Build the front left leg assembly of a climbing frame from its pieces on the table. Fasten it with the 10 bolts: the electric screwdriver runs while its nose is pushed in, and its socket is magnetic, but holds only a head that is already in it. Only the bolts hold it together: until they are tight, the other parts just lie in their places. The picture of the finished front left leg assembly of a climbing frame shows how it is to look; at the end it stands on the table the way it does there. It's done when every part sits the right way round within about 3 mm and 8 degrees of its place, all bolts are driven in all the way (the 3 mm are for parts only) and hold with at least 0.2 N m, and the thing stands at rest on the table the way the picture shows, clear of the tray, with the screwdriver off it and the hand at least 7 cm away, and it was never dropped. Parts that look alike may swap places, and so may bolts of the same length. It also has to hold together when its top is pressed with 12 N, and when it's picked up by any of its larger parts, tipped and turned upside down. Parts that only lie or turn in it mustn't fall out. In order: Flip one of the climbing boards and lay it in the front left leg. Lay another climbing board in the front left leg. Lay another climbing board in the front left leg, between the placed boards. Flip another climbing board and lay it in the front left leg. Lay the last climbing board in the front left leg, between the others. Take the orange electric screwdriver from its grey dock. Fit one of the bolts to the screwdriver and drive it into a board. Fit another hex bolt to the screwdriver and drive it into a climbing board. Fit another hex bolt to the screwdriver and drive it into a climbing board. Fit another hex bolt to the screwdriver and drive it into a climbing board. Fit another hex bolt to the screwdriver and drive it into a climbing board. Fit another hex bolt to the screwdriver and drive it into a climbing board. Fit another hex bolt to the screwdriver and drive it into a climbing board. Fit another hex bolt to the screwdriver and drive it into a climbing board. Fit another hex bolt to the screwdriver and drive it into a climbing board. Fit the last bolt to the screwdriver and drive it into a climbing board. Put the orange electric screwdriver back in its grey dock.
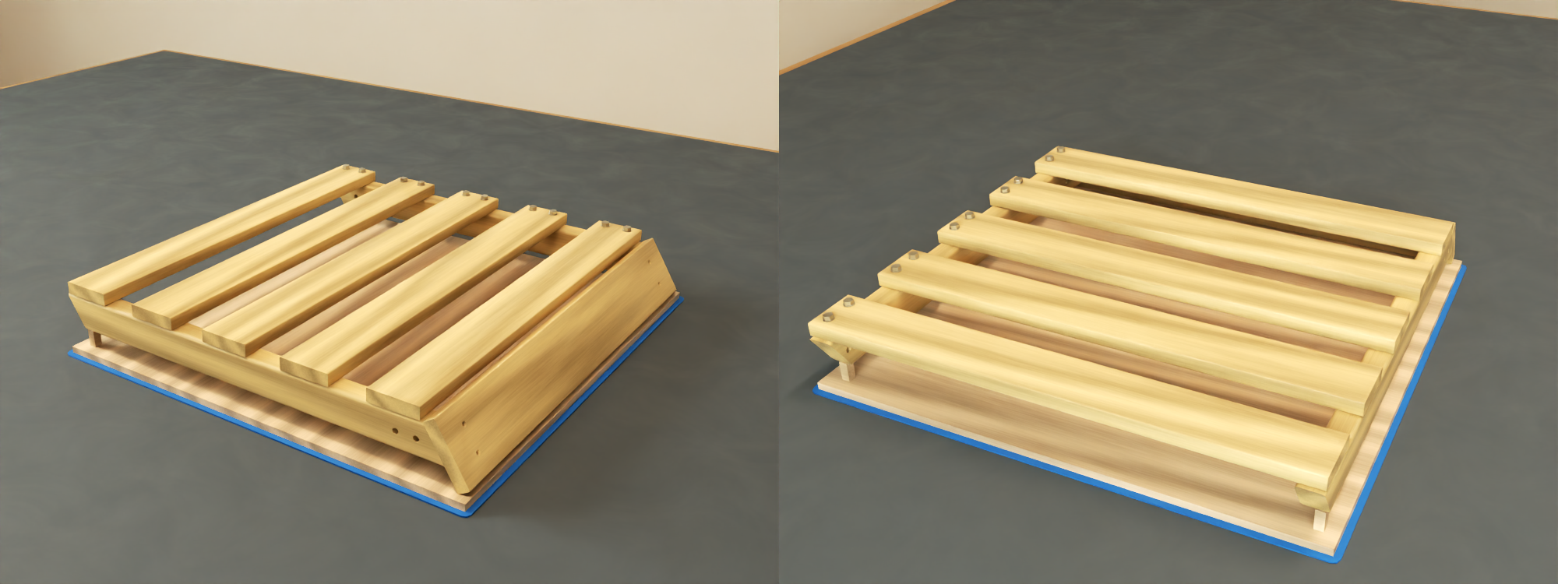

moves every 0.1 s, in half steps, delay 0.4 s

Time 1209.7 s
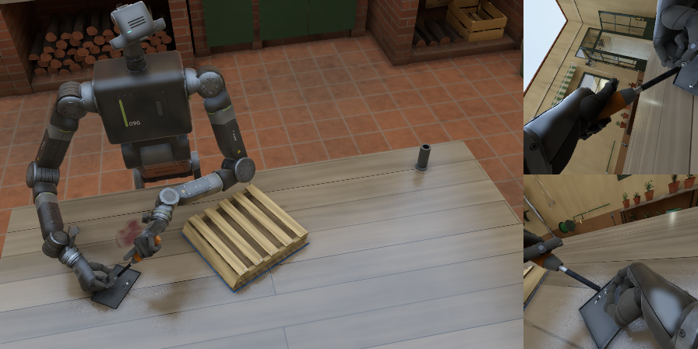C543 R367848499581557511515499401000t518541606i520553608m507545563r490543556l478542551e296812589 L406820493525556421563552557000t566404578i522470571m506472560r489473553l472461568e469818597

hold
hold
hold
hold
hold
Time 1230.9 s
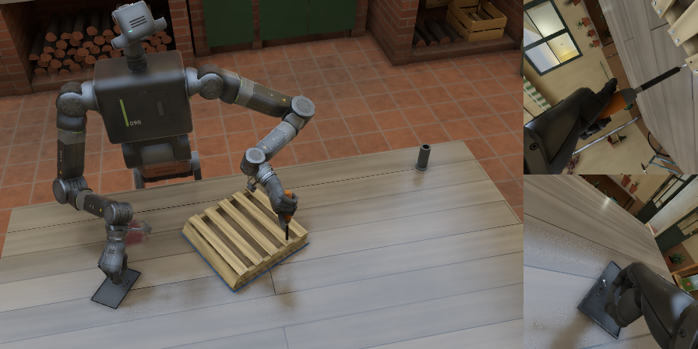C543 R372847503500600497476497403000t517541606i519552608m507545563r490543556l478542551e320819579 L523797525594531484521487597000t566404579i522470571m506472560r489473553l472461568e522779625

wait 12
L496498501
L494500502
L494504502
L496506501
L498506501
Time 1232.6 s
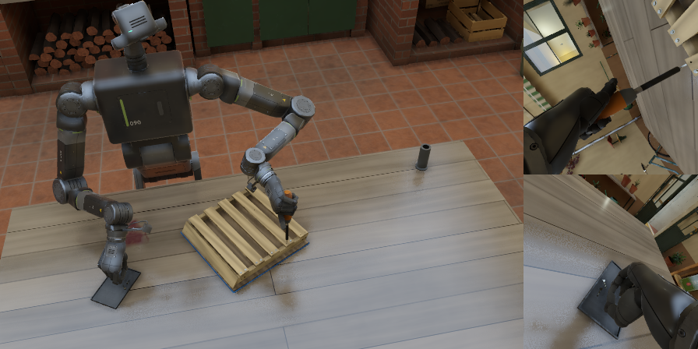C543 R372847503500600497476497403000t517541606i519552608m507545563r490543556l478542551e320819579 L523797525594531484521487597000t566404579i522470571m506472560r489473553l472461568e522779625

L500506500
L499506498
L497504500
L497504500
L497504500
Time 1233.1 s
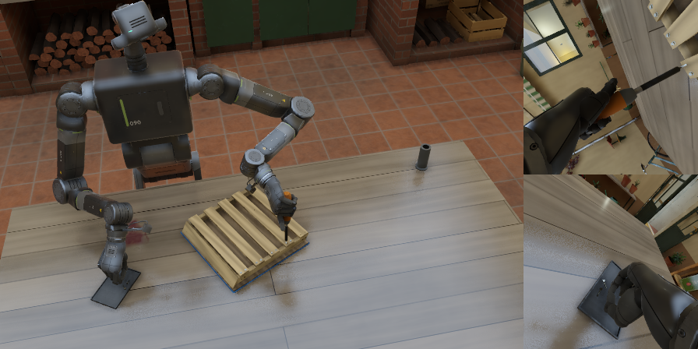C543 R372847503500600497476497403000t517541606i519552608m507545563r490543556l478542551e320819579 L522799525594532484521487597000t566404579i522470571m506472560r489473553l472461568e521780625

hold
hold
hold
hold
hold
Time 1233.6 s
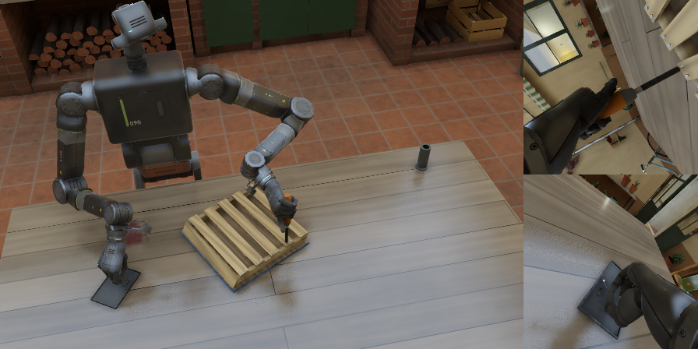C543 R372847503500600497476497403000t517541606i519552608m507545563r490543556l478542551e320819579 L522801525594531484521487597000t566404579i522470571m506472560r489473553l472461568e521781625

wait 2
L497500500
L497506500
L497514500
L498516501
L498516501
hold
L499512498
L500514500
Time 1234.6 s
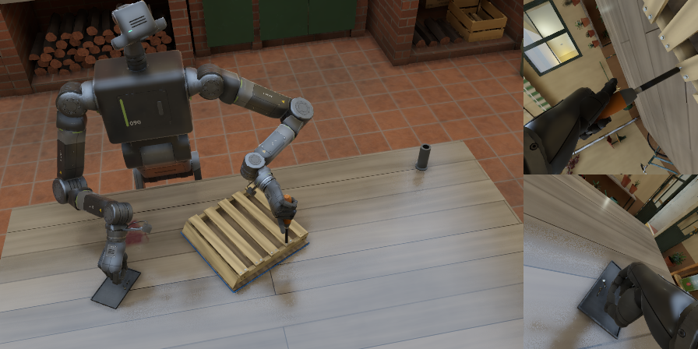C543 R372847504500600497476497403000t517541606i519552608m507545563r490543556l478542551e320819579 L522802525594531484521488597000t566404579i522470571m506472560r489473553l472461568e521782626

hold
hold
L500514500
L501514502
hold
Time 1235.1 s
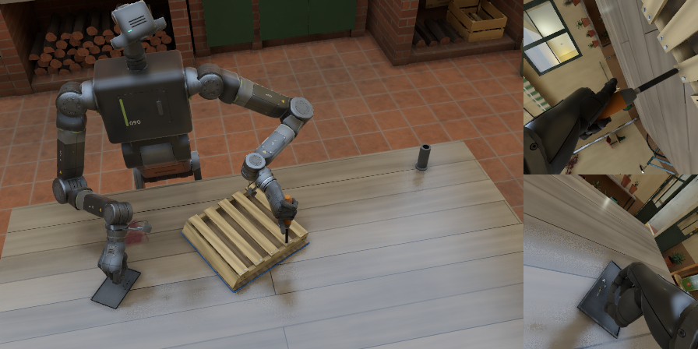C543 R372847504500600497476497403000t517541606i519552608m507545563r490543556l478542551e320819579 L523803525593532484521488597000t565404579i522470571m506472560r489473553l472461568e521782626

L498512501
hold
L500510500
hold
hold
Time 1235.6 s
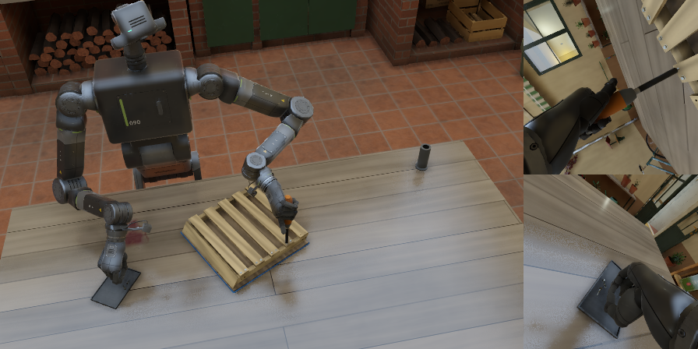C543 R372847504500600497476497403000t517541606i519552608m507545563r490543556l478542551e320819579 L523803526593533484521488597000t565404579i522470571m506472560r489473553l472461568e521781626

L498510501
hold
L498512501
hold
hold
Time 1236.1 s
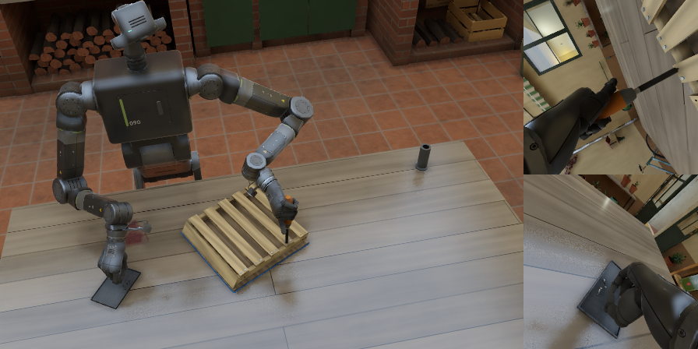C543 R372847504500600497476497403000t517541606i519552608m507545563r490543556l478542551e320819579 L523803526593533484521488597000t565404579i522470571m506472560r489473553l472461568e521781626

hold
hold
hold
hold
L500512500
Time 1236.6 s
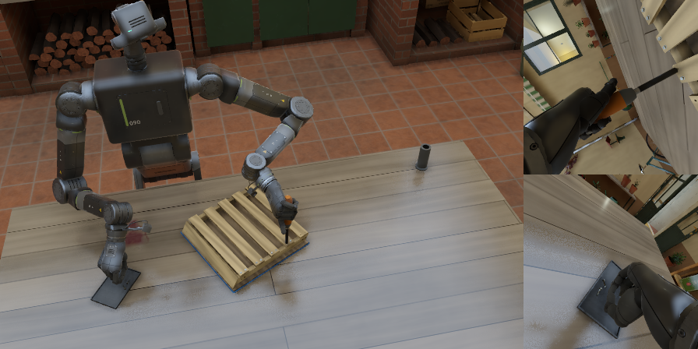C543 R372847504500600497476497403000t517541606i519552608m507545563r490543556l478542551e320819579 L523803526593532484521488597000t565404579i522470571m506472560r489473553l472461568e521781626

hold
hold
hold
hold
hold
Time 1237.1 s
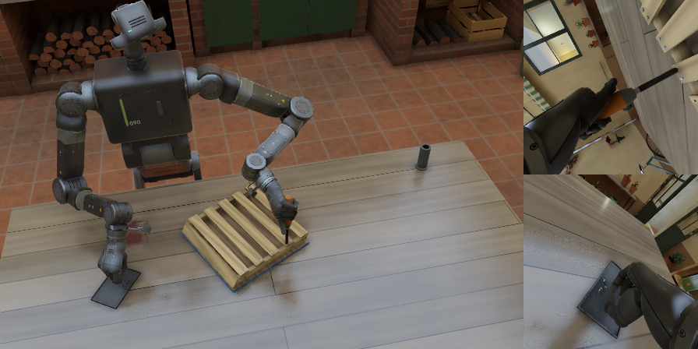C543 R372847504500600497476497403000t517541606i519552608m507545563r490543556l478542551e320819579 L523804526593533484521488597000t565404579i522470571m506471560r489473553l472461568e521781626

hold
hold
L498512501
hold
hold
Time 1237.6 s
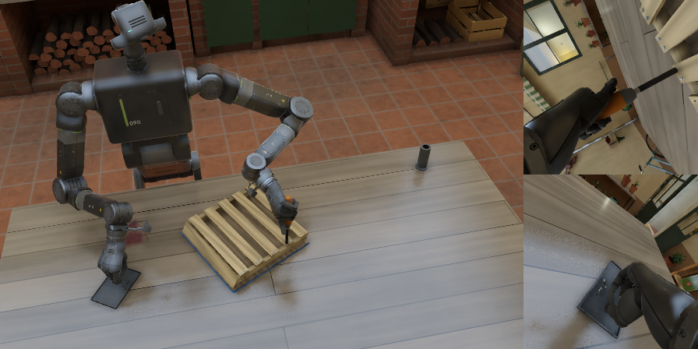C543 R372847504500600497476497403000t517541606i519552608m507545563r490543556l478542551e320819579 L523804526593533484521488597000t565404579i522470571m506471560r489473553l472461568e521781626

hold
hold
L500512500
hold
hold
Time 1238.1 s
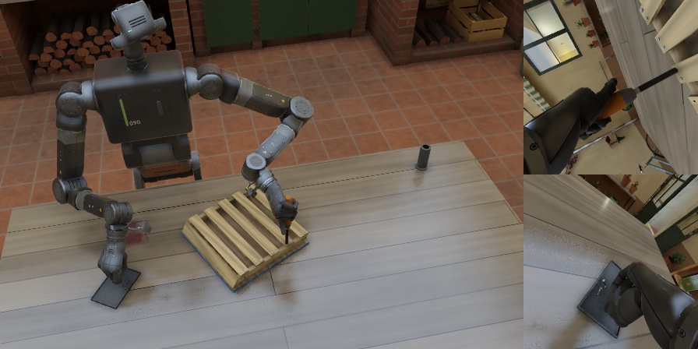C543 R372847504500600497476497403000t517541606i519552608m507545563r490543556l478542551e320819579 L523804526593533484521488597000t565404579i522470571m506471560r489473553l472461568e521781626

hold
hold
hold
hold
hold
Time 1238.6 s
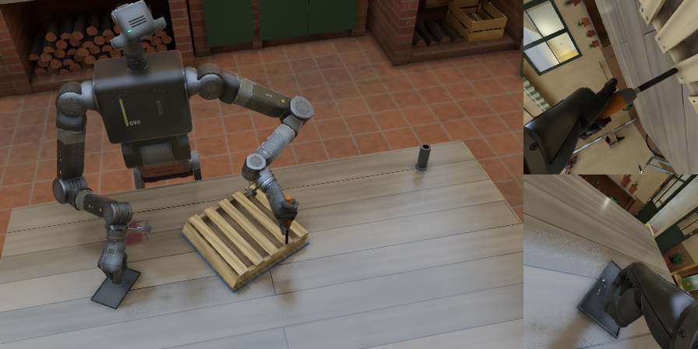C543 R372847504500600497476497403000t517541606i519552608m507545563r490543556l478542551e320819579 L523804526593533484521488597000t565404579i522470571m506471560r489473553l472461568e521781626

L498512501
hold
hold
hold
Li500500496l500500498
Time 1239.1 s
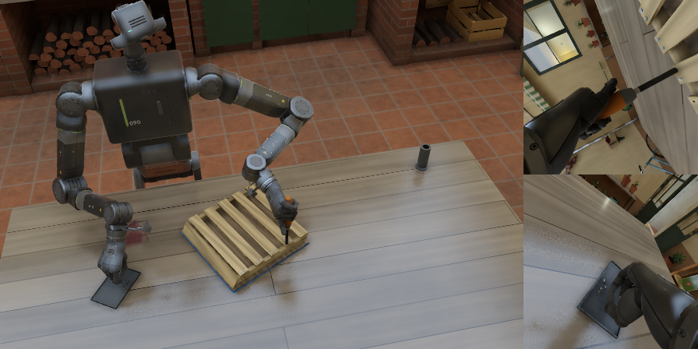C543 R372847504500600497476497403000t517541606i519552608m507545563r490543556l478542551e320819579 L523804526593533484521488597000t565404579i522470571m506471560r489473553l472461568e521782627

L500512500
hold
hold
hold
hold
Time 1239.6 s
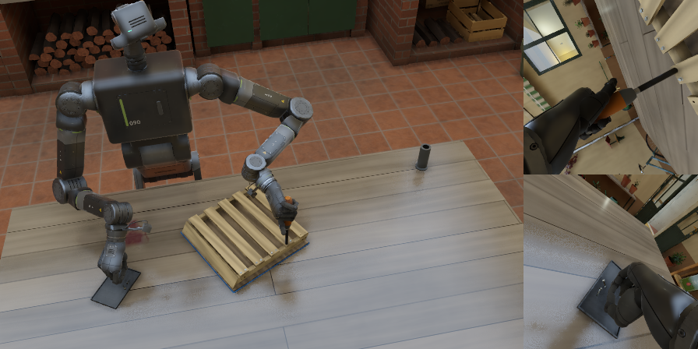C543 R372847504500600497476497403000t517541606i519552608m507545563r490543556l478542551e320819579 L523804526593532484521488597000t565404578i521470571m506472560r489473553l472462568e520782626

hold
hold
hold
hold
hold
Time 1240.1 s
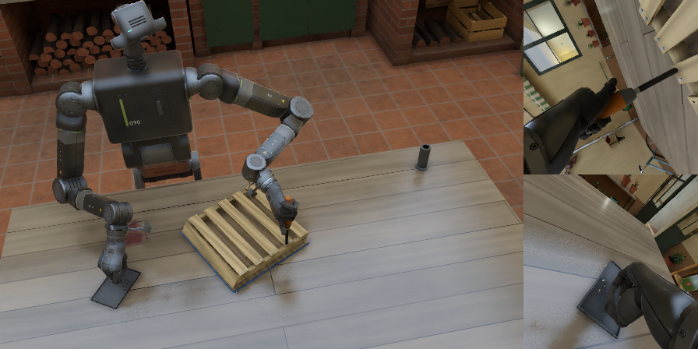C543 R372847504500600497476497403000t517541606i519552608m507545563r490543556l478542551e320819579 L523804526593533484521488597000t565404578i521470571m506472560r489473553l472462568e521782627

L500510500
L499508498
L497502500
L497496500
L496490498
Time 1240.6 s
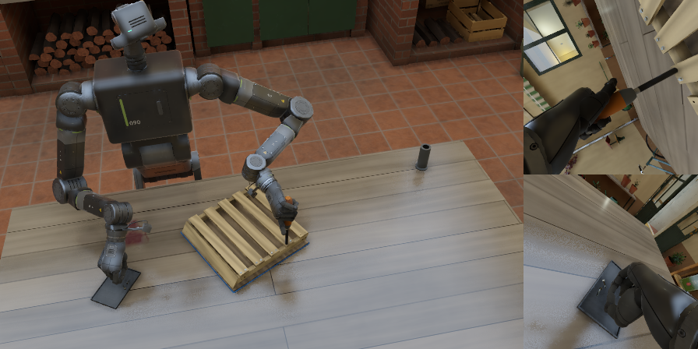C543 R372847504500600497476497403000t517541606i519552608m507545563r490543556l478542551e320819579 L523804526593533484521488597000t565404578i521470571m506472560r489473553l472462568e521782627

L496484498
L497474500
L504462505
L509466511
L514482514
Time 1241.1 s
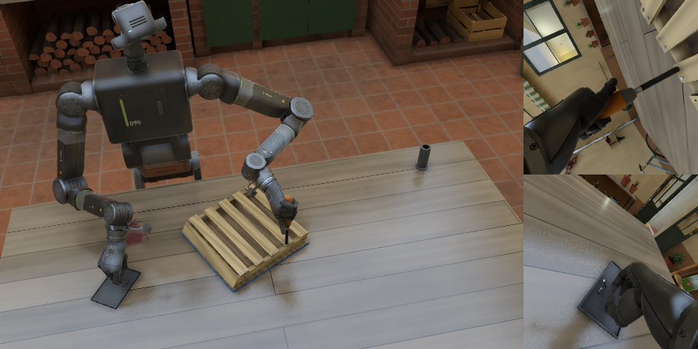C543 R372847503500600497476497403000t517541606i519552608m507545563r490543556l478542551e320819579 L523803525593532484521487597000t565404578i521470571m506471560r489473553l472462568e521781626

L513498513
L508510509
L501512504
L498506501
hold
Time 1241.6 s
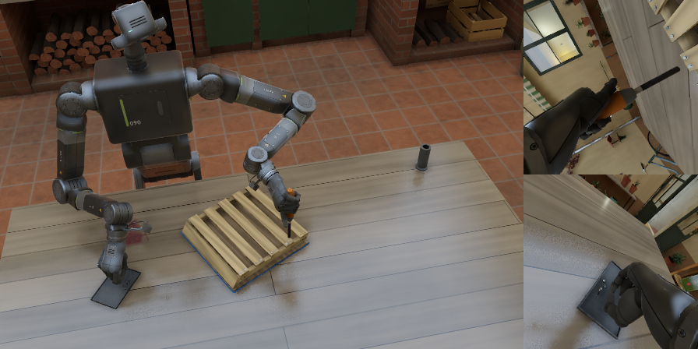C543 R372847503500600497476497403000t517541606i519552608m507545563r490543556l478542551e320819579 L525797527594531484521487597000t565404578i521470571m506471560r489473553l472462568e523776628

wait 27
L499498498
L497502497
L497506497
L497508497
L499510498
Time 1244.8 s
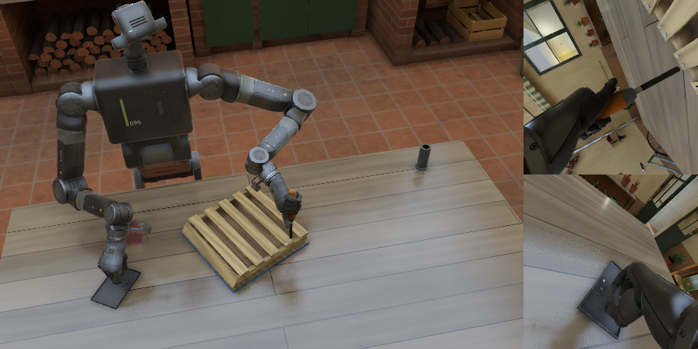C543 R372847503500600497476497403000t517541606i519552608m507545563r490543556l478542551e320819579 L526799528594531484521487597000t565404578i521470571m506471560r489473553l472462568e523775629

L497510500
L497508500
L497502497
L498502494
L497500497
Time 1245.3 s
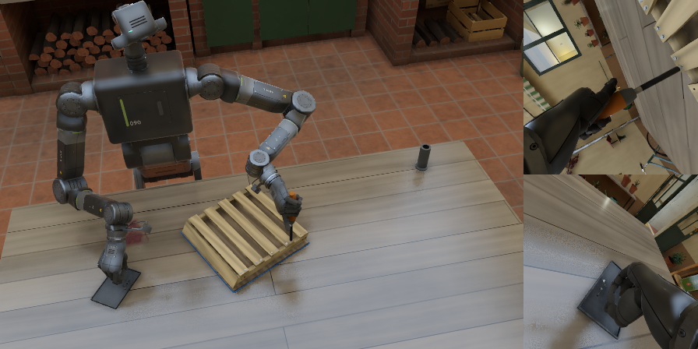C543 R372847503500600497476497403000t517541606i519552608m507545563r490543556l478542551e320819579 L526802528594531484521487597000t565404578i521470571m506471560r489473553l472462568e523777629

L496498501
L495494504
L495494504
L498496501
L500498500
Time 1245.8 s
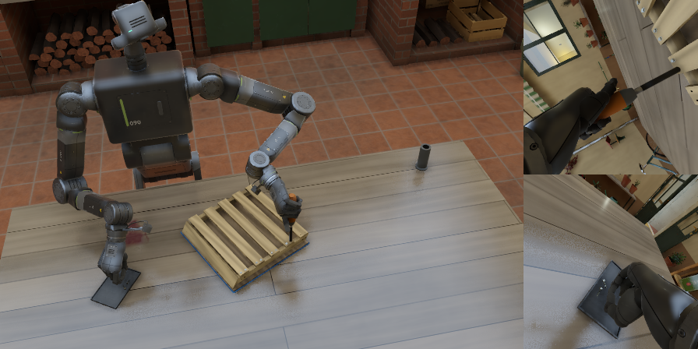C543 R372847503500600497476497403000t517541606i519552608m507545563r490543556l478542551e320819579 L526803528593532484521487597000t566404578i521470571m506471560r489473553l472462568e522778629

L503498500
L504500499
L500500497
L497500497
L495500497
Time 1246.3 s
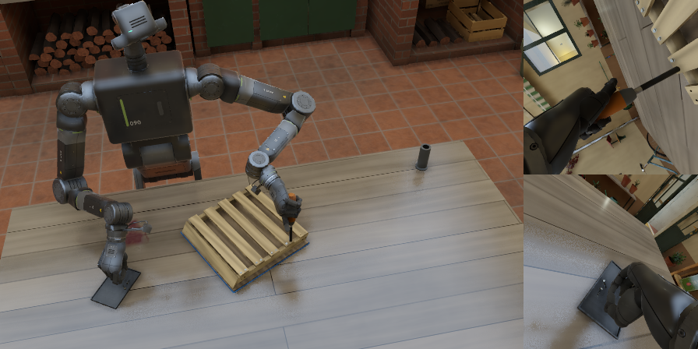C543 R372847503500600497476497403000t517541606i519552608m507545563r490543556l478542551e320819579 L526803528594531484521488597000t565404578i521470571m506471560r489473553l472462568e522778629

L495500497
L496500498
L498498501
hold
hold
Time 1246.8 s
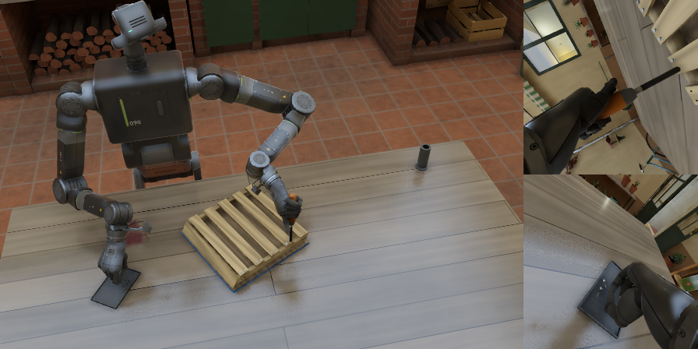C543 R372847504500600497476497403000t517541606i519552608m507545563r490543556l478542551e320819579 L526803528593532484521487597000t566404578i521470571m506471560r489473553l472462568e522778629

hold
hold
hold
L499502498
L499508498
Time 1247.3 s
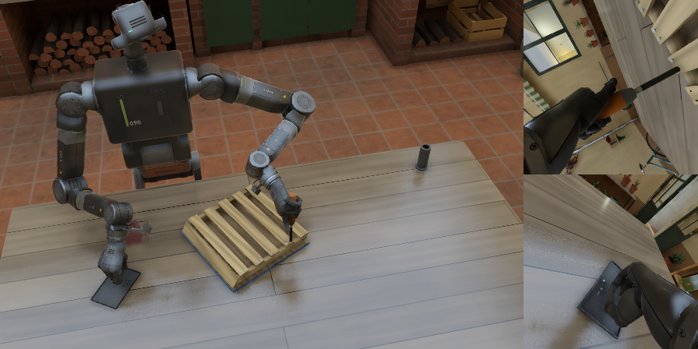C543 R372847503500600497476497403000t517541606i519552608m507545563r490543556l478542551e320819579 L526803528593532484521487597000t565404578i521470571m506471560r489473553l472462568e522777629

L500510500
L500510500
L500510500
L500512500l500500498
L501512502
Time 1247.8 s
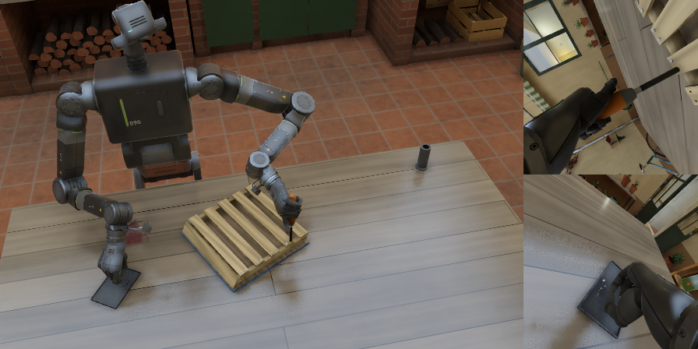C543 R372847504500600497476497403000t517541606i519552608m507545563r490543556l478542551e320819579 L526804528593532484521488597000t565404578i521470571m506471560r489473553l472462568e522778629

L501512502
hold
L502510499
hold
L500510500
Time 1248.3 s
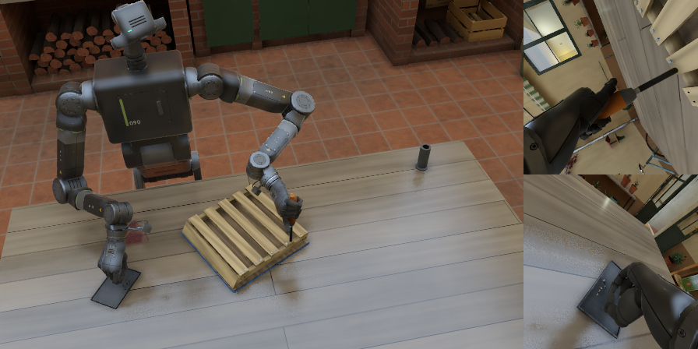C543 R372847504500600497476497403000t517541606i519552608m507545563r490543556l478542551e320819579 L526804528593532484521488597000t565404578i521470571m506472560r489473553l472462567e522778630

hold
hold
hold
hold
hold
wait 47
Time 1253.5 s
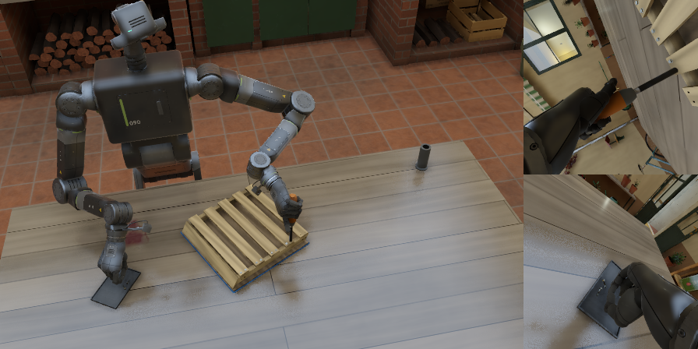C543 R372847504500600497476497403000t517541606i519552608m507545563r490543556l478542551e320819579 L526804528593533484521488597000t565404578i521470571m506472560r489473553l472462567e522777630

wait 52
R504500499 L500508500
R510500497501500502500 L499506498
R517504496 L497500500
R525508496 L497494500
R524512498 L497488500
R519514498 L497482497
R509512498 L497472497
R502508499502500499500 L496462498
L496466501
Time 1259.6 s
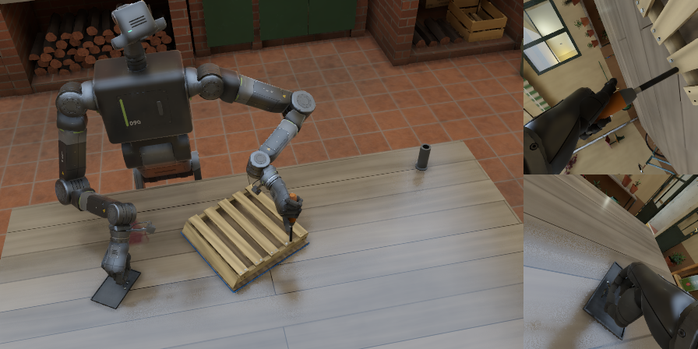C543 R375848503499600497476497403000t517541606i519552608m507545563r490543556l478542551e323820578 L526804528593533484521488597000t565404578i521470571m506472560r489473553l472462567e523777630

L497470500
R500500500 L497480500
hold
hold
R497500500
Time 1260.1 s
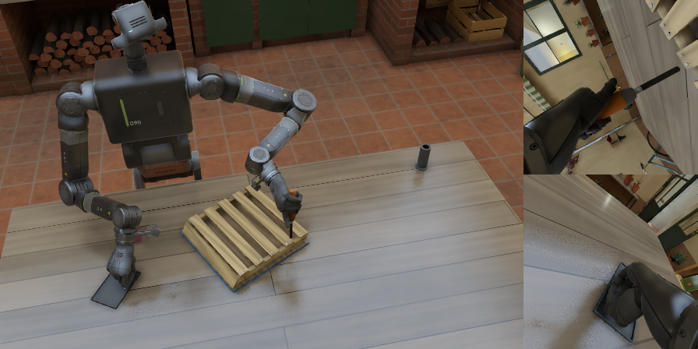C543 R378851503500600498476498403000t517541606i519552608m507545563r490543556l478542551e326820578 L526798528593532484521487597000t565404578i521470571m506472560r489473553l472462567e523775629

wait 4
R498502501
hold
R497502500
R494502499
R491502502
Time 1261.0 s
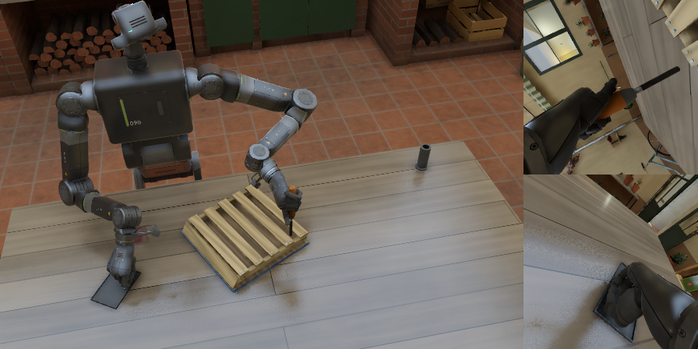C543 R378851503500600498476498403000t517541606i519552608m507545563r490543556l478542551e326820578 L526796528594531484521487597000t565404578i521470571m506472560r489473553l472462567e524774628

R490502503
R491500502
R490500500
R490500500
R490502500
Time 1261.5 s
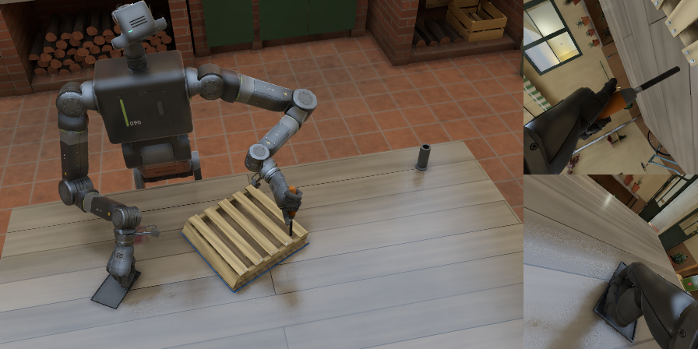C543 R377852503500600498476498403000t517541606i519552608m507545563r490543556l478542551e325820578 L526796528594531484521487597000t565404578i521470571m506472560r489473553l472462567e524774628

R491502502
R491502502
R490502503
R490500503
R490500503
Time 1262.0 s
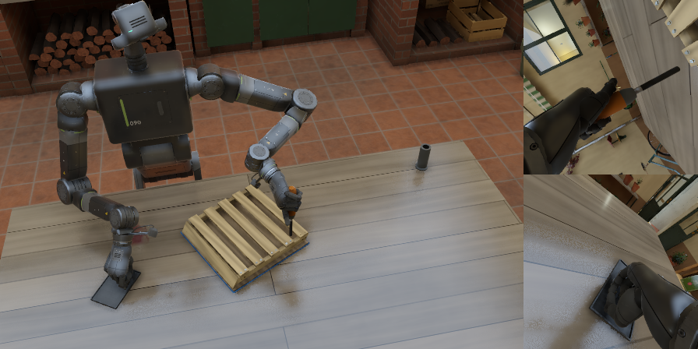C543 R375852503500600498476498403000t517541606i519552607m507545563r490543556l478542551e323820579 L526796528594531484521487597000t565404578i521470571m506472560r489473553l472462567e524774628

R490502500
R490502500
R490500500
R490500503
R491502502
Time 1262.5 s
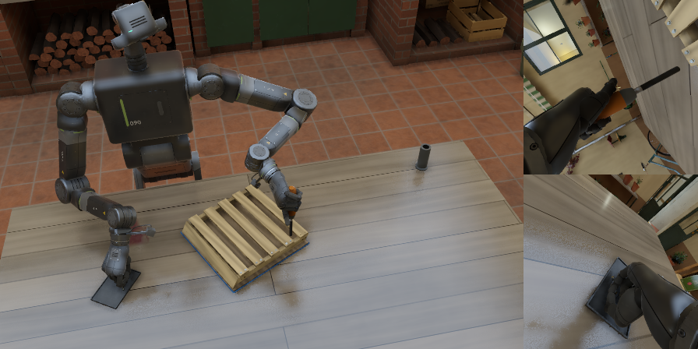C543 R373852504500600498476498403000t517541606i519551607m507545563r490543556l478542551e322820580 L526796528594531484521487597000t565404578i521470571m506472560r489473553l472462567e524774628

hold
hold
R497500500
hold
Re586530572
